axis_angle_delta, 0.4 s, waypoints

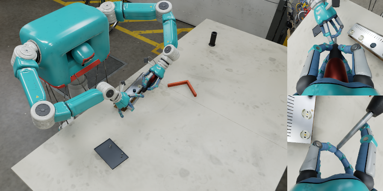R 456 -3 78, 24 56 -79, 92 -40 0, 0, tips 0 -5 110, 76 0 121, 0 6 110, -76 0 122. L 476 91 162, -14 -77 -62, -99 7 14, 22, tips 0 19 121, 18 0 122, 0 -17 121, -18 0 121. Base. Camera 1098 -713 1091, -45 56 -70, 78 63 0

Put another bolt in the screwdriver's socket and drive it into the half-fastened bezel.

right position: 0.0 0.0 0.0; rotation: -0.20 -0.68 0.70 0.1; thumb: 0.0 0.6 -0.4; index: 0.0 0.0 0.0; middle: 0.0 -1.2 -1.0; ring: 0.0 0.0 0.0
left position: 0.0 -0.5 -0.5; rotation: 0.09 -0.10 0.99 0.1; gripper: 0.8; thumb: 0.1 -2.2 -1.3; index: -3.2 0.1 -2.2; middle: 0.4 2.9 -2.0; ring: 3.1 0.1 -2.3
base: 0.0 0.0 0.0
